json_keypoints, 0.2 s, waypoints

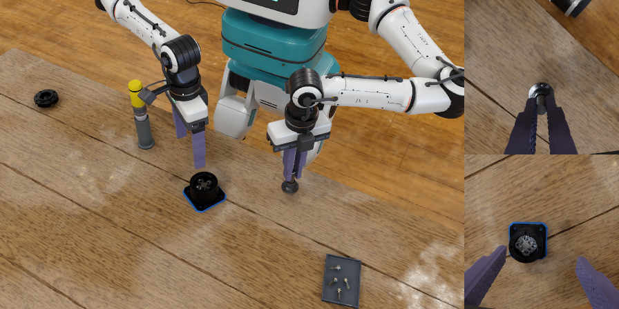R 490 10 153, 1 1 -100, -56 -83 -1, 97. L 399 234 98, 0 0 -100, -75 66 0, 14. Base. Camera 1085 457 945, -58 -33 -74, -49 87 0
{"right": {"points": [489.0, 9.2, 272.7, 522.1, 58.7, 153.3, 457.1, -38.1, 152.1]}, "left": {"points": [399.9, 233.6, 218.3, 386.9, 244.6, 98.3, 412.1, 222.5, 98.2]}, "base": [0.0, 0.0, 0.000]}

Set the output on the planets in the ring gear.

{"right": {"points": [485.2, -28.6, 310.7, 526.1, 22.1, 190.9, 444.0, -78.0, 190.5]}, "left": {"points": [408.1, 215.1, 240.3, 402.7, 223.9, 120.3, 412.6, 206.5, 120.2]}}
